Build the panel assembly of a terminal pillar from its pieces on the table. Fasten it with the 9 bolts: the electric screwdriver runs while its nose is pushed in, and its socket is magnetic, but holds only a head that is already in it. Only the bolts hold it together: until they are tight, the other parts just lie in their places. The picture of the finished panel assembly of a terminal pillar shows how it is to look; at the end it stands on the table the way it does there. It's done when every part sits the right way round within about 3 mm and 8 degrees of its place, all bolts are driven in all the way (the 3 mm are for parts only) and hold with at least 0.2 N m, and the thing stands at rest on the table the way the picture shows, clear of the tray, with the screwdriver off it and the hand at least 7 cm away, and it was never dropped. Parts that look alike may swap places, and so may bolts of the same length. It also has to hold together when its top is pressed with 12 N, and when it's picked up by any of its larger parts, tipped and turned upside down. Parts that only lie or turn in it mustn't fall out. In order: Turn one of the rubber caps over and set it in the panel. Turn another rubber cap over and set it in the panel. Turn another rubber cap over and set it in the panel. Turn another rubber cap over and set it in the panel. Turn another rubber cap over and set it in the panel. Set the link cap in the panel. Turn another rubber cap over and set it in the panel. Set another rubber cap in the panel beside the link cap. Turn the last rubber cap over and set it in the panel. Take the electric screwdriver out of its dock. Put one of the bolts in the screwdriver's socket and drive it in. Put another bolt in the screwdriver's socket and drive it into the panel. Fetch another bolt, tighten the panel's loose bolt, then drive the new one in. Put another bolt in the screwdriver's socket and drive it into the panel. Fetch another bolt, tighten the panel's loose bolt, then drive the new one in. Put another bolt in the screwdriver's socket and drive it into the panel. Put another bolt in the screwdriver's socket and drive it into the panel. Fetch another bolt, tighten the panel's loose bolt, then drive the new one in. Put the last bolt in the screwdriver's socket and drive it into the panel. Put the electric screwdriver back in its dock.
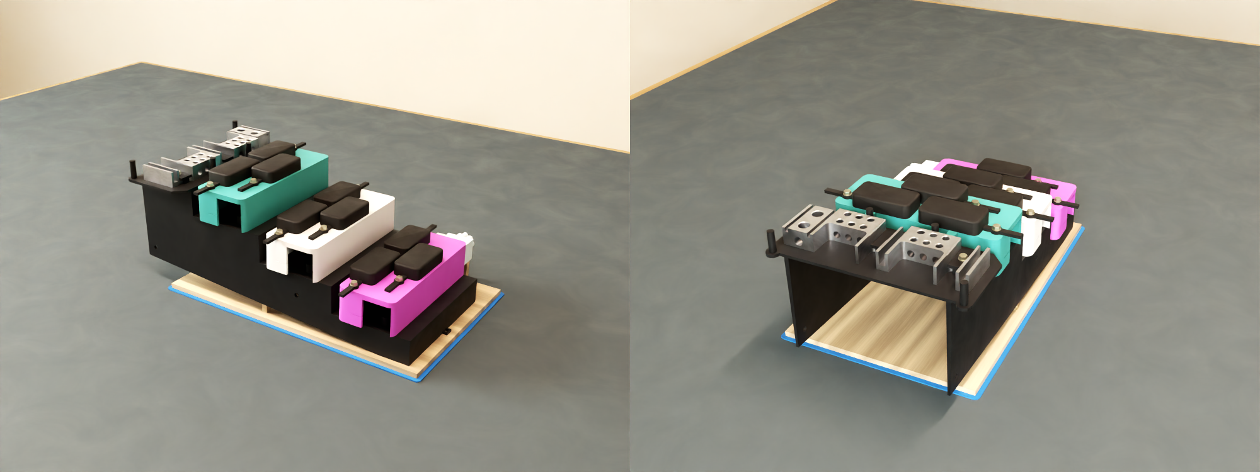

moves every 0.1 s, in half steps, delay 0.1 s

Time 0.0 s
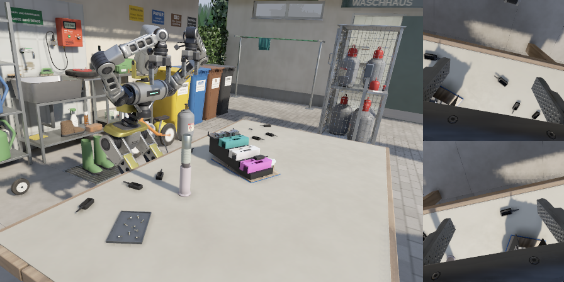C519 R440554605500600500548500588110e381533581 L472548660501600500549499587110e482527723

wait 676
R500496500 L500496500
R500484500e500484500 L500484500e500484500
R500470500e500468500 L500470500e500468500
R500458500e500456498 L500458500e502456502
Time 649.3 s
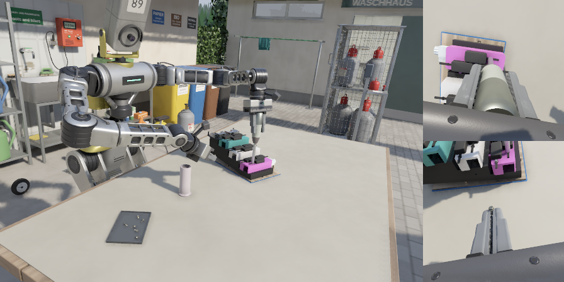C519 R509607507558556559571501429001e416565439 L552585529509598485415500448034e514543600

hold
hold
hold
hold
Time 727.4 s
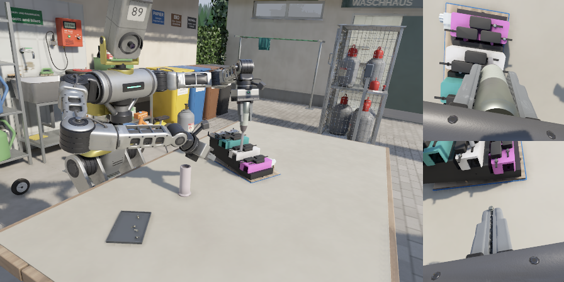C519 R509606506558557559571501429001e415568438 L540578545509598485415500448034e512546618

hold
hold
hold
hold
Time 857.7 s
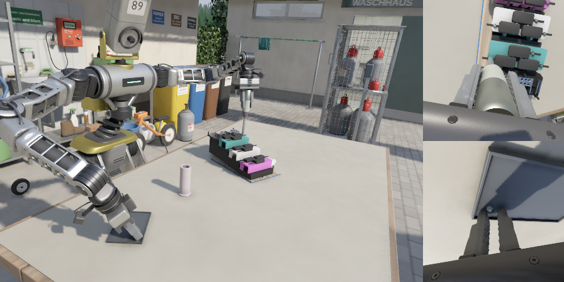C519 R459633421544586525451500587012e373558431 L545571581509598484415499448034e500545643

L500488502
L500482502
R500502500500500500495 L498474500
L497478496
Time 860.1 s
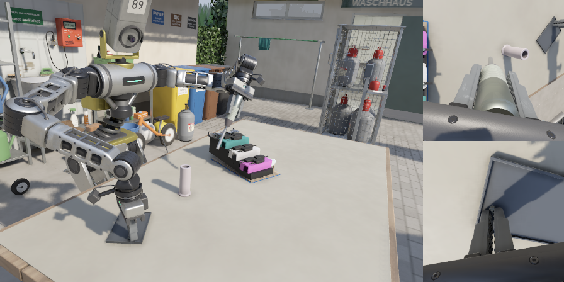C519 R455634419505600503451500587005e386556430 L524568520478586455422456455034e514549607

R498504500502500500495
hold
R498504500500500500500
hold
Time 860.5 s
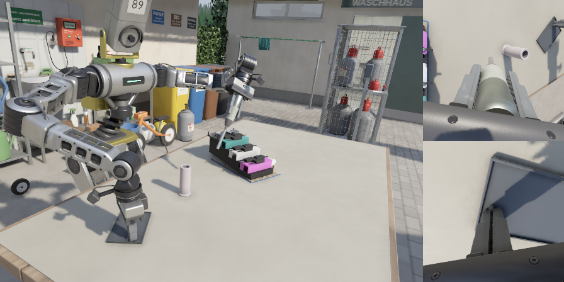C519 R455634419505600503451500587001e386556430 L524568520478586455422457455034e514549607

hold
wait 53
R500502500
R500494500
R503484504502494500500
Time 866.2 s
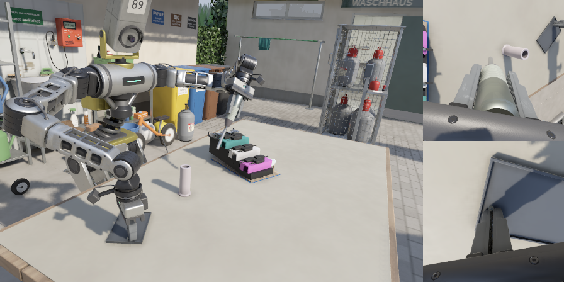C519 R455634419505600503451500587001e386556430 L524568520478586455422457455034e514549607

R506472511503486495500
R510466521503478493500
R518462529504466491500
R525460538504456489500
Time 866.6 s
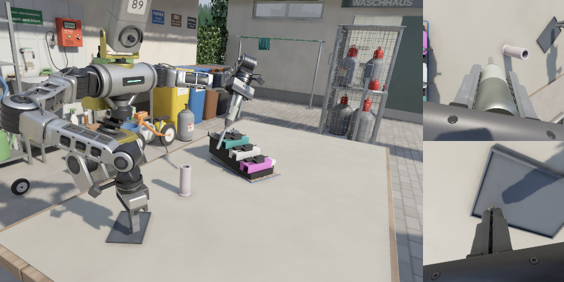C519 R457628422508600506440500580001e384554429 L524568520478586455422457455034e514549607

R529460546504450487500
R529464550505448485500
R529466550505446483500
R529466550503446483500
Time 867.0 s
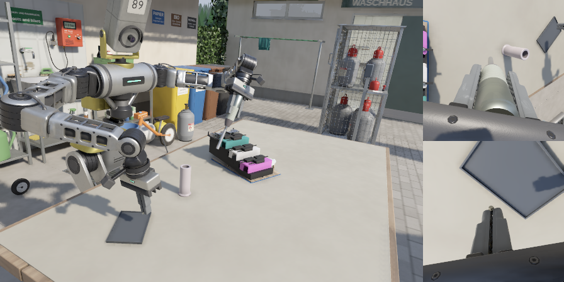C519 R463620432515598514414506551001e384553429 L524568520478586455422457455034e514549607

R531466547501448482500
R533468547500448480500
R531468549500448478500
R529472550498448478500
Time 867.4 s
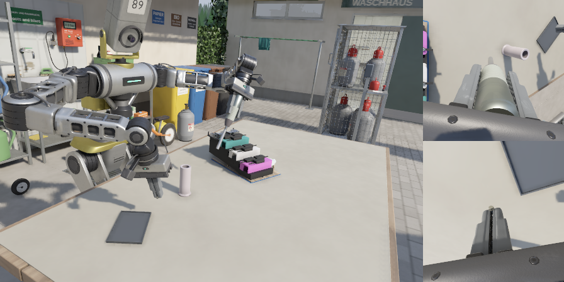C519 R470612443522595522403519513001e386552429 L524568520478586455422457455034e514549607

R530474551496450476500e512494500
R532476551496450476500
R532476551495450474500
R532478551495452472500
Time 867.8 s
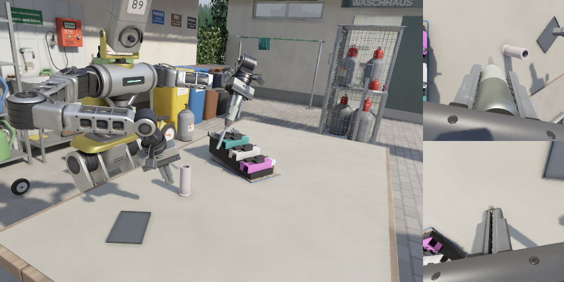C519 R477606454529591529410536475001e389552429 L524568520478586455422457455034e514549607

R531482549493452473500
R531486549493452473500
R531488549491452471500
R529490550490454469500
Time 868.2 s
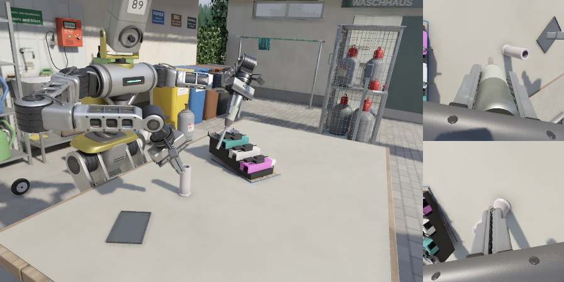C519 R484603465535586536435551443001e393553430 L524568520478586455422457455034e514549607

R529492548490456467500
R529494548488456468500
R529498548488456468500
R529502550488458466500 L500498500498500500500
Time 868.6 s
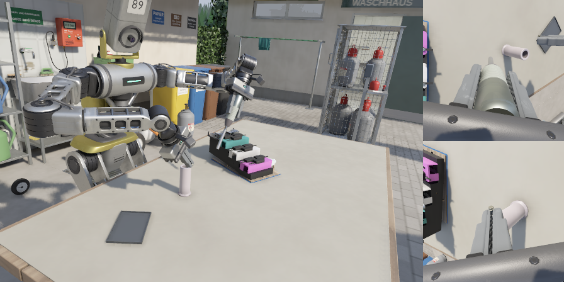C519 R490601476542580543472556422001e398556431 L524568520478586455422457455034e514549607

R529504548485458464500
R529506548483460464500
R531506545485462464500
R529508546483462462500e525516512
